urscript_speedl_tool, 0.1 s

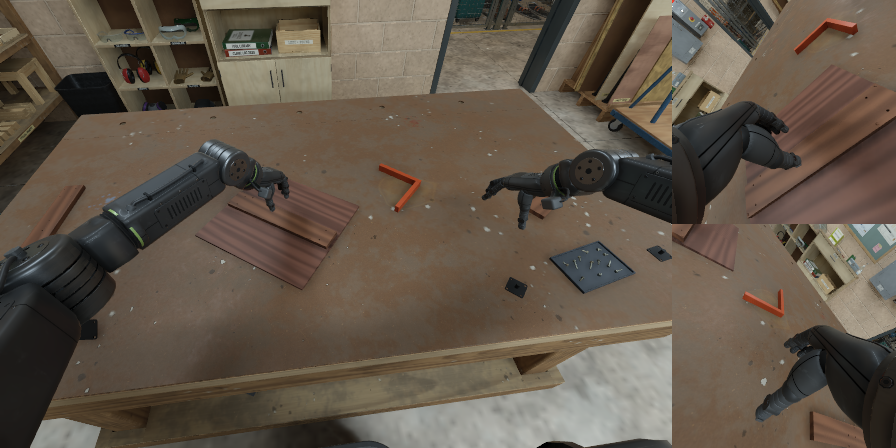R 367 483 458, 0 100 0, -46 0 89, 81, tips 13 -10 103, 18 89 104, 3 90 105, -11 90 102, -24 88 86. L -142 515 517, 1 100 0, -48 0 -88, 42, tips 13 -20 107, 17 -71 108, 3 -78 106, -10 -84 102, -24 -84 88. Base. Camera 586, 0 76 65, 100 0 0

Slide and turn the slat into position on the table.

speedl(in_tool([0.000, 0.000, 0.000, 0.00, 0.00, 0.00]), a=5) # right
rq_move(0) # right
set_thumb([0.000, 0.000, 0.000]) # right
set_index([0.000, 0.000, 0.000]) # right
set_middle([0.000, 0.000, 0.000]) # right
set_ring([0.000, 0.000, 0.000]) # right
set_little([0.000, 0.000, 0.000]) # right
speedl(in_tool([-0.006, 0.002, 0.071, -0.03, -0.03, -0.04]), a=5) # left
rq_move(210) # left
set_thumb([-0.012, 0.130, 0.001]) # left
set_index([0.006, -0.032, -0.014]) # left
set_middle([0.000, 0.022, -0.004]) # left
set_ring([0.000, 0.064, 0.000]) # left
set_little([0.005, 0.054, 0.015]) # left
set_base([0.000, 0.000, 0.00])
